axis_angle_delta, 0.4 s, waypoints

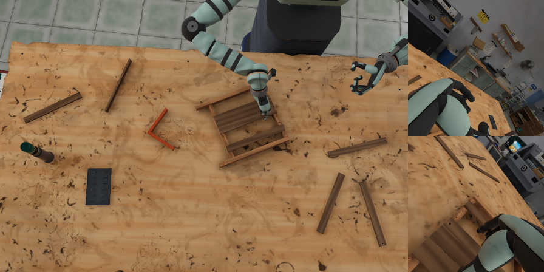R 492 -171 60, -10 -2 -99, 91 40 -11, 55, tips 13 -7 104, 13 85 105, 5 37 62. L 514 38 442, 0 -100 0, -97 0 26, 26, tips 13 -13 91, 13 -66 92, 5 -36 62. Base. Camera 984 -394 1466, -25 -1 -97, -5 100 1

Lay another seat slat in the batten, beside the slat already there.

right position: 3.3 -2.0 2.7; rotation: 0.75 -0.63 -0.20 9.0; gripper: 2.9; thumb: 0.0 1.9 -1.4; index: 0.0 -1.9 -1.4; middle: 0.0 0.0 -0.1
left position: 0.0 -0.1 0.0; gripper: 2.6; thumb: 0.0 0.0 0.0; index: 0.0 -0.1 0.0; middle: 0.0 0.0 0.0
base: 0.0 0.0 0.0
